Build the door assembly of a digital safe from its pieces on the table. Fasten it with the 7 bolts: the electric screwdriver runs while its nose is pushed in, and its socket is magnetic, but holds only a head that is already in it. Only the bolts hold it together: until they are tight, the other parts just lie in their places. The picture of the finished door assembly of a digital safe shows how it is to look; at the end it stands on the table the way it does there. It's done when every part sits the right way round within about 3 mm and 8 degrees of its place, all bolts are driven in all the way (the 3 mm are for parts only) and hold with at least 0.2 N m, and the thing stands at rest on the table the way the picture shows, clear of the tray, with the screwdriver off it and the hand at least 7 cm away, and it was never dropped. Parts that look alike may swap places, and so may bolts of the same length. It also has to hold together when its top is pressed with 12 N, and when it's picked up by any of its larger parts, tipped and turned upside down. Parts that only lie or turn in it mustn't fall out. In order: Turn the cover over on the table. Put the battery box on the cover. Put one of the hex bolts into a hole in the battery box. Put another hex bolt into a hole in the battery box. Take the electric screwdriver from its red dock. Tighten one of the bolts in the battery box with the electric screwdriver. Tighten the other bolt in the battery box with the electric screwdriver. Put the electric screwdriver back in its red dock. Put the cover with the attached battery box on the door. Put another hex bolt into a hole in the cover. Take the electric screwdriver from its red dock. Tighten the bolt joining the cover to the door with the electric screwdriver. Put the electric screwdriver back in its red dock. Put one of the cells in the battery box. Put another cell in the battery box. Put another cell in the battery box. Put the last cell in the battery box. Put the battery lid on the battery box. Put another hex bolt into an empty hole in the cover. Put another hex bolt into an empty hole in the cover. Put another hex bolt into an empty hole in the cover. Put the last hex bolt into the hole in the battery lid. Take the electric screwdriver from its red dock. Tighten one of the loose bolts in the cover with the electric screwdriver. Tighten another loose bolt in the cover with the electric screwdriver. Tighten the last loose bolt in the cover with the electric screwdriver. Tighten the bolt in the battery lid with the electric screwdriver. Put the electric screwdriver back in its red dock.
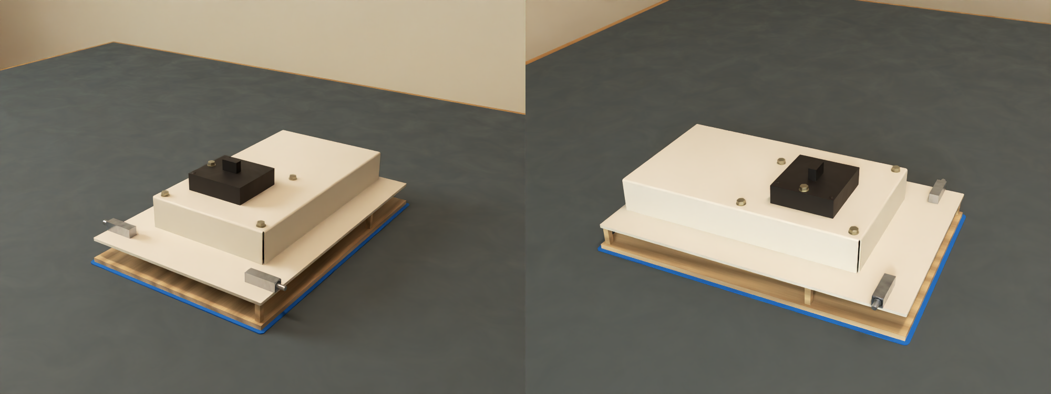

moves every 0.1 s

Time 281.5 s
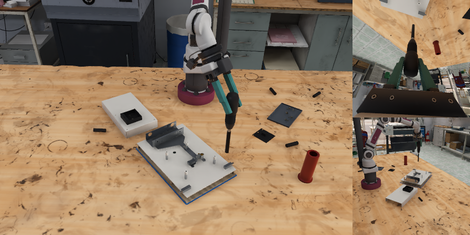C536 R545632435541582460571500571037

R551495493499495499500
R552495495499495499500
R552496498500495499500
R551495499500495499500
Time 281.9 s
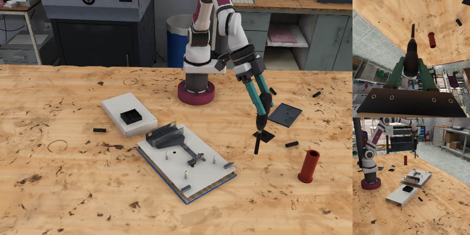C536 R570630432544582463565500576037

R551495500499496499500
R551495502499496499500
R551495505500495500500
R551495508500495499500
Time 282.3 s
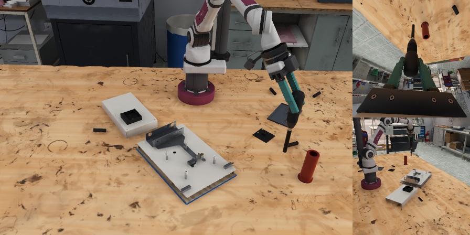C536 R592628433546582466560500580037

R550495509499496499500
R548497509499496499500
R540502508500496499500
R530506506
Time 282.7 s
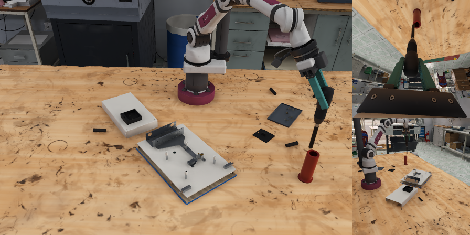C536 R612628436548582468555500584037

R515510503
R505513500500499500500
R500509500
R499503500
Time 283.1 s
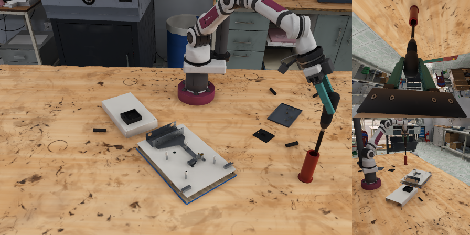C536 R616633437549582469554500584037

hold
hold
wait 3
R500501500
R500507500
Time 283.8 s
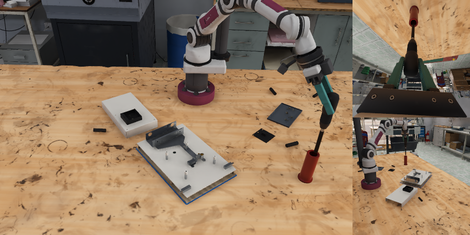C536 R616633437549582469554500584037

R500514500
R500522500
R499528501
R499529501
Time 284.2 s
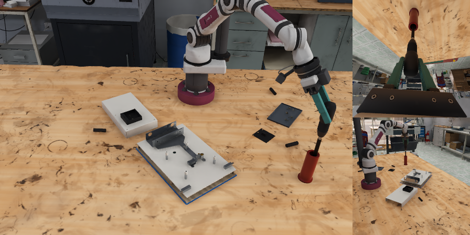C536 R616642437549581469554500584037

R500527501
R501525501
R500523501
R499521500
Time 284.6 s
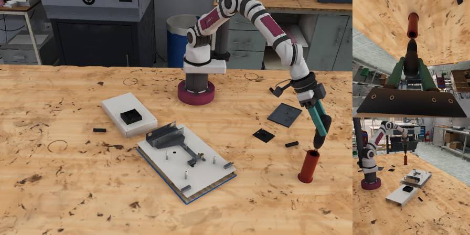C536 R616654437549582469554500584037

R499517499
R499513500
R499509500
R500507499
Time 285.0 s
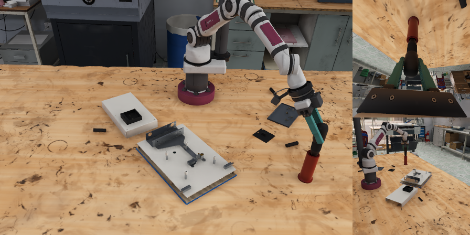C536 R616660437549582469554500584037

R500505499
R501503499
hold
hold
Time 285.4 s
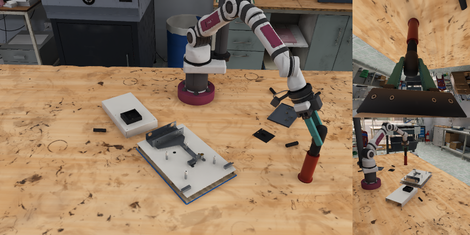C536 R615662437548582470554500584037

hold
R501501499499500499521
hold
R502500499
hold
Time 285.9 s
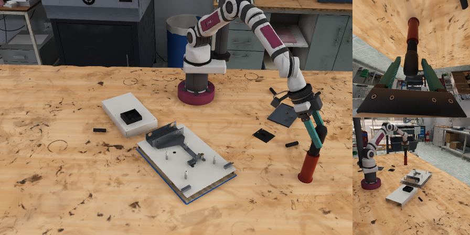C536 R616662437549582469554500584058

hold
hold
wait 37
R498497501
R494491504
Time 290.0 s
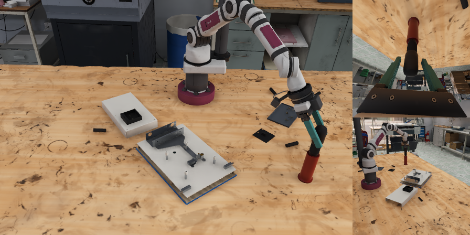C536 R616661437549582469554500584058

R489484507
R482478508500501500500
R474479506501503501500
R463490500502507502500
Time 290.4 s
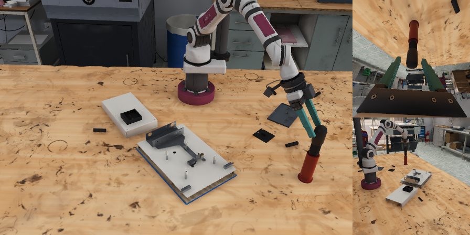C536 R608653440548582468556500583058

R455501495503511502500
R451507493504513503500
R450509493504513503500
R448509493504514503500
